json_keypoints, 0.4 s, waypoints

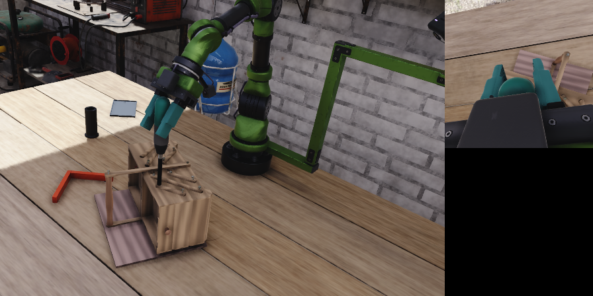R 490 69 316, 61 1 -79, 1 -100 0, 37. Camera 1016 626 708, -71 -51 -49, -63 77 12
{"arm": {"points": [416.1, 68.4, 410.3, 489.5, 98.1, 315.6, 490.2, 40.9, 315.6]}}

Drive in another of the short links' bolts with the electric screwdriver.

{"arm": {"points": [414.5, 72.0, 427.9, 488.0, 96.9, 333.3, 488.6, 49.7, 333.1]}}
